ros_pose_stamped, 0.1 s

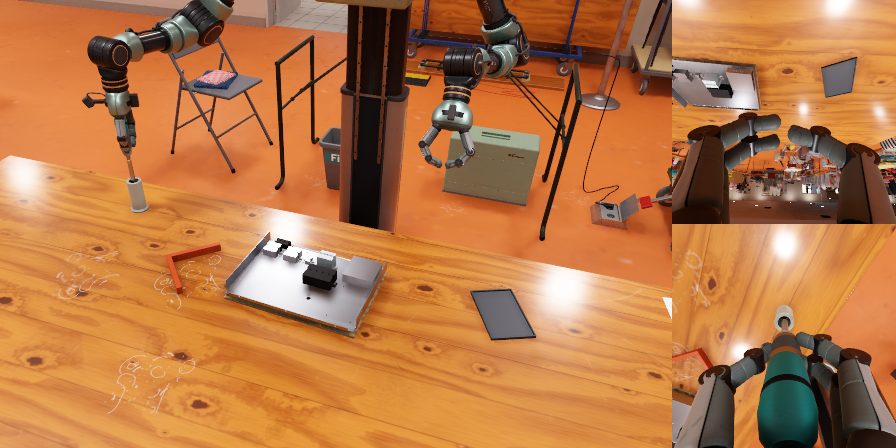R 480 -498 198, 1 -2 -100, -87 -50 0, 18, tips 0 -18 145, 12 20 146, -12 14 145. L 422 300 252, 57 1 -82, 0 100 1, 7, tips 0 12 129, 12 -11 131, -12 -11 131. Base. Camera 1500 409 827, -78 -26 -57, -32 95 2
right_pose: {position: {x: 0.4801, y: -0.4983, z: 0.1980}, orientation: {x: 0.866, y: -0.501, z: 0.010, w: 0.007}}
right_gripper: {position: 0.0177}
right_thumb: {thumb_x: 0.0000, thumb_y: -0.0179, thumb_z: 0.1447}
right_index: {index_x: 0.0115, index_y: 0.0201, index_z: 0.1459}
right_middle: {middle_x: -0.0115, middle_y: 0.0137, middle_z: 0.1449}
left_pose: {position: {x: 0.4220, y: 0.2996, z: 0.2516}, orientation: {x: 0.002, y: 0.954, z: 0.005, w: 0.298}}
left_gripper: {position: 0.0065}
left_thumb: {thumb_x: 0.0000, thumb_y: 0.0124, thumb_z: 0.1292}
left_index: {index_x: 0.0115, index_y: -0.0111, index_z: 0.1310}
left_middle: {middle_x: -0.0115, middle_y: -0.0114, middle_z: 0.1305}
base: {forward: 0.0000, left: 0.0000, turn_left: 0.000}

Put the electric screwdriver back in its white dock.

right_pose: {position: {x: 0.4802, y: -0.4979, z: 0.1645}, orientation: {x: 0.866, y: -0.500, z: 0.011, w: 0.007}}
right_gripper: {position: 0.0029}
right_thumb: {thumb_x: 0.0000, thumb_y: 0.0059, thumb_z: 0.1336}
right_index: {index_x: 0.0115, index_y: -0.0047, index_z: 0.1350}
right_middle: {middle_x: -0.0115, middle_y: 0.0028, middle_z: 0.1405}
left_pose: {position: {x: 0.4220, y: 0.2998, z: 0.2516}, orientation: {x: 0.002, y: 0.954, z: 0.004, w: 0.298}}
left_gripper: {position: 0.0068}
left_thumb: {thumb_x: 0.0000, thumb_y: 0.0122, thumb_z: 0.1293}
left_index: {index_x: 0.0115, index_y: -0.0112, index_z: 0.1309}
left_middle: {middle_x: -0.0115, middle_y: -0.0112, middle_z: 0.1306}
base: {forward: 0.0000, left: 0.0001, turn_left: 0.000}
